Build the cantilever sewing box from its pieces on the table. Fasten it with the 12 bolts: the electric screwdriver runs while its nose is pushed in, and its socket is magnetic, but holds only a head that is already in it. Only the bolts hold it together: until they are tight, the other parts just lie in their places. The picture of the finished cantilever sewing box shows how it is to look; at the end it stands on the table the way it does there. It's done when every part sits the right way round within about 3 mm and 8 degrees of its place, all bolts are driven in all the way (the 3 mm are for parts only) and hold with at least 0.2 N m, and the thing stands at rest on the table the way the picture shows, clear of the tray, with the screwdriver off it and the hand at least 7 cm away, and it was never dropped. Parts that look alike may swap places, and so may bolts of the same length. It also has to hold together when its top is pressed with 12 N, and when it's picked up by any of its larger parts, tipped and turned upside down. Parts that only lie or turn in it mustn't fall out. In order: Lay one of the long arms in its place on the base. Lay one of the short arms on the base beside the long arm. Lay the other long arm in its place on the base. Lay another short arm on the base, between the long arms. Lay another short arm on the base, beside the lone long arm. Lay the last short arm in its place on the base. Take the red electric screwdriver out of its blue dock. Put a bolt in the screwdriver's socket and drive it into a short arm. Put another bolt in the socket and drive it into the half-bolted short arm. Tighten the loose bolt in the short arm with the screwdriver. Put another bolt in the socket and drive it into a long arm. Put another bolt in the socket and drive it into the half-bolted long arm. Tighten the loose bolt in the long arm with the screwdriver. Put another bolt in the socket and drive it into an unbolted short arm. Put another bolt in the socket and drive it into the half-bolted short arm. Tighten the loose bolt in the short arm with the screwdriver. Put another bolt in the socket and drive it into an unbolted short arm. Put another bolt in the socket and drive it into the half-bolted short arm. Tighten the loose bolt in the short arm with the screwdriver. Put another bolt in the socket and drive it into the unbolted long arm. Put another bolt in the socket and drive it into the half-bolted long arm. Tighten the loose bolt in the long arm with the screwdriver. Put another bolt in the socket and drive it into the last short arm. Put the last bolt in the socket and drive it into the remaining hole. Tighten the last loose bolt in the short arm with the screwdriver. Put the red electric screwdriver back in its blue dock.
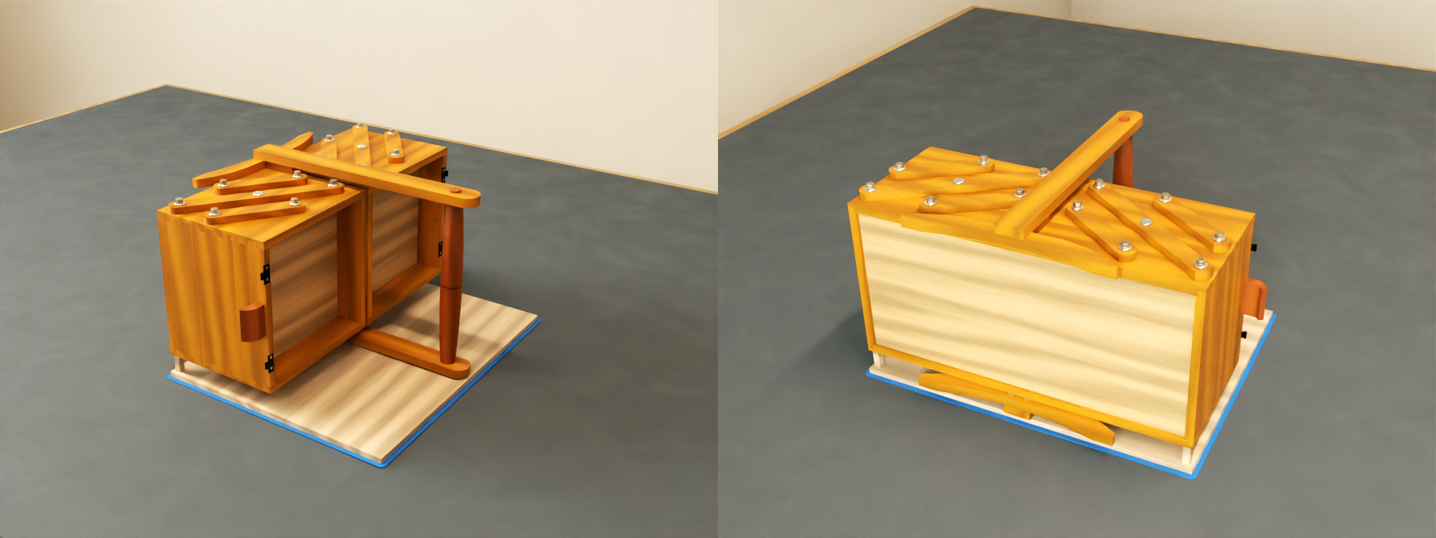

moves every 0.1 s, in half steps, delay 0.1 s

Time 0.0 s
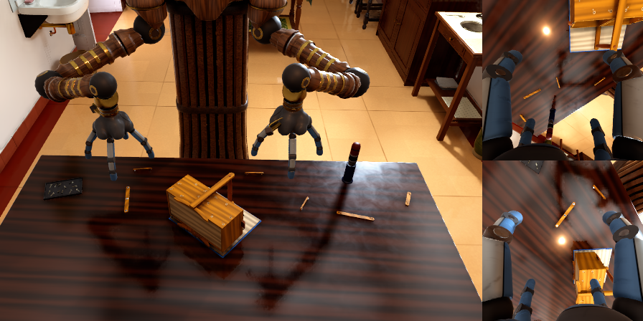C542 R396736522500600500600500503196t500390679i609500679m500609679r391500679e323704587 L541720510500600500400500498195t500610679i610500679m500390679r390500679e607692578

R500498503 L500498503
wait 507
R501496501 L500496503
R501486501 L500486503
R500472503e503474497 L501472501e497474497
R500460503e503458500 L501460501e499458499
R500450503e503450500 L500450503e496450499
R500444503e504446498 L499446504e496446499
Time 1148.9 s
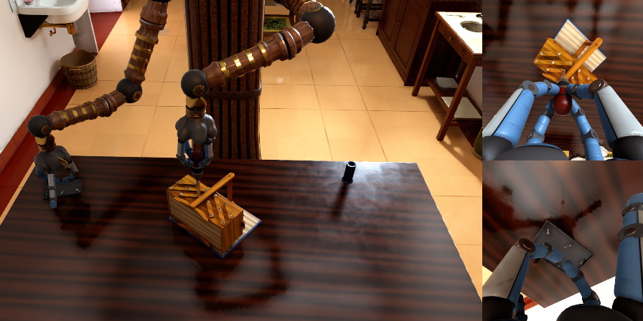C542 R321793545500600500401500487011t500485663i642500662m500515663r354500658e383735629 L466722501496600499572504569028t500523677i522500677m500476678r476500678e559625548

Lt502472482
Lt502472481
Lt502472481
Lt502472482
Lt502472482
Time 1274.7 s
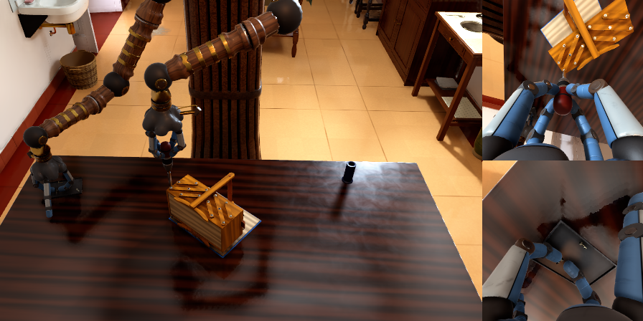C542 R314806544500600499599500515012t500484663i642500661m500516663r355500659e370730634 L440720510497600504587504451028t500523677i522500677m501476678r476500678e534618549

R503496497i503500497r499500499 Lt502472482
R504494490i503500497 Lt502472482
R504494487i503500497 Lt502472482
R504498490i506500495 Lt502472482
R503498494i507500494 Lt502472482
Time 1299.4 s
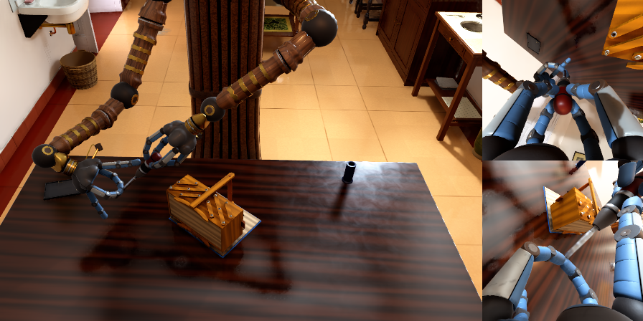C542 R396766507584554495506481402000t500493662i636500666m499508662r363500665e385725604 L427735514426565484566575500028t500523678i522500677m500476678r476500678e561628548

Lt502472482
Rt500498500m500503500 Lt502472482
Rt500497500m500503500 L502496504500500503500t502472482
Rt500495500m500505500r499500499 Lt502472482
Rt500495500i504500497m500505500r496500497 Lt502472482
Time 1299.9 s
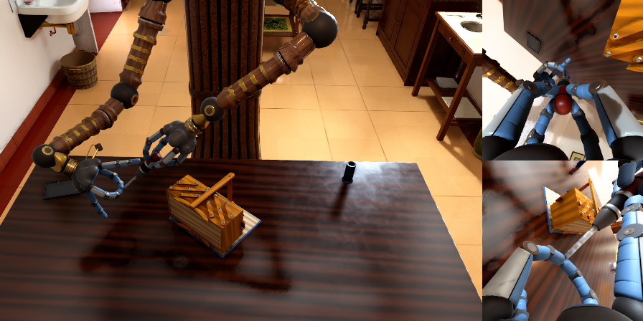C542 R396766507584554495506481402000t500491662i639500664m499510662r362500664e385725604 L426736515426565484566575502028t500523678i522500677m500476678r476500678e562629548

Ri505500495r494500495 Lt502472482
Ri505500495r494500495 Lt502472482
Ri505500496m501501501r496500496 L503496503t502472482
Rr497500498 Lt502472482
Lt502472482
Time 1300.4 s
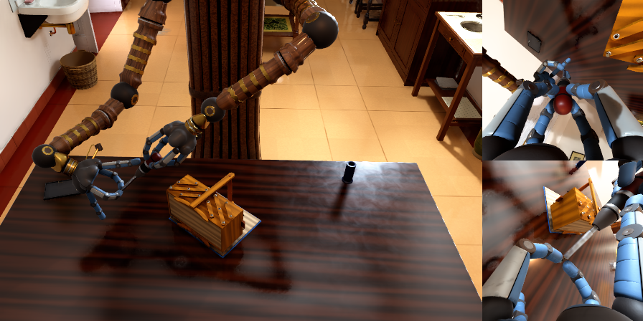C542 R396766507584554495506481402009t500486662i640500663m500515662r356500659e385725604 L427735515425565484565576502028t500523678i522500677m500476678r476500678e562629548

R492492503i505500496 Lt502472482
R479486505499500501500 L504496504t502472482
R465488514492494506500i502500498 L517494505t502472482
R456498524482486513500e470486505 L533492506500500500500t502472482
R454506529477480516500e462488514 L540482504498502493500t501472482i464501475
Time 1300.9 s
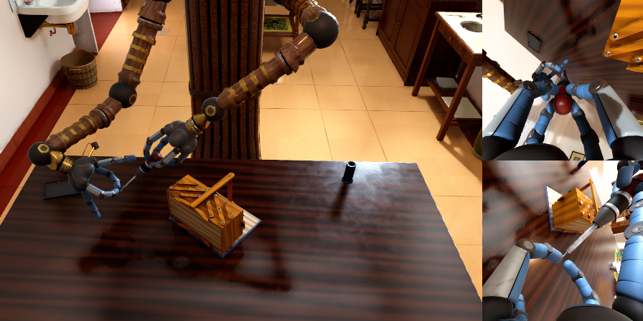C542 R391765508583555495508478403010t500486662i646500658m500515663r354500658e383724604 L428735515425565485565576502028t500523678i522500677m500476678r476500678e563629548

R459510530477478516500 L540472504495506487500t501472482
R463514528477478516500 L535468503495508485500t501472482
R473510521482482513500 L527474500498508485500t501472482
R485504513489488509500 L517476499498508487500t501472482m500542470
R489502509492490506500 L513474498497506489500t501472482
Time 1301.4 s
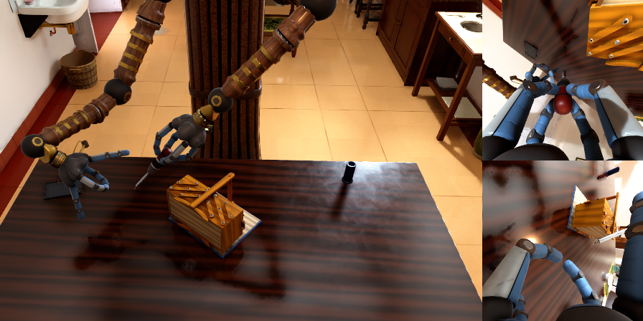C542 R380769514575566497530461413010t500486662i646500657m500515663r354500658e377724609 L437730515432572486573568496028t500523678i522500677m500476678r476500678e555605551

R490504510493490507500 L514474499498506490500t501472482e432436524
R492502512492492509500 L513476501498506490500t501472482e448454520
R492502512490492507500 L513480501498506487500t501472482e464466516
R490502510492490506500 L513480504498506487500t501472482m499542470e472474512
R488502510492490506500 L513478501497506489500t501472482e479478511
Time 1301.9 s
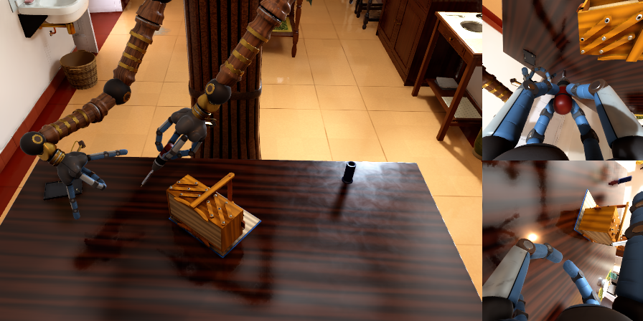C542 R376770517571570498540456420010t500486662i646500657m500515663r354500658e376725611 L440724514439578489579560491028t500523678i522500677m501476678r476500678e542589557

R488502510492490506500 L514478499500506489500t501472482e486482509
R488504513490488507500 L517478497498508487500t501472482e490486507
R488504513490486510500 L518478498497508486500t501472482e490488507
R488502513490486510500 L518478498499508486500t501472482e489486509
R486502512490488507500 L517478499499508486500t501472482e490490505
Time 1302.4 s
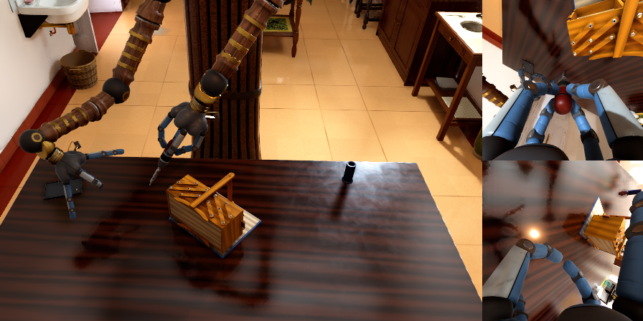C542 R372772519567575499552453429010t500486662i646500657m500515663r354500658e375725612 L444720513448585491585550484028t500523678i522500677m501476678r476500678e540582560

R485504513490488507500 L520478499497510486500t501472482e499496501
R481506518486480512500 L528476496498514482500t501472482e510502498
R474510522482472516500 L541472491500518473500t501472482i464500475e514506497
R468510525480466519500 L552470488500520467500t501472482e511508494
R462512530478460521500 L559474489500524467500t501472482e511516491
